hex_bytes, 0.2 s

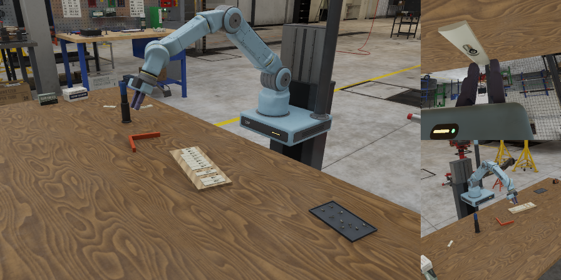R -259 354 1108, -38 87 -33, 66 0 -76, 19. Base. Camera 551, 0 40 92, 100 0 0

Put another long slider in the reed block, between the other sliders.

8CB9FB87884E80488ED1C800800800
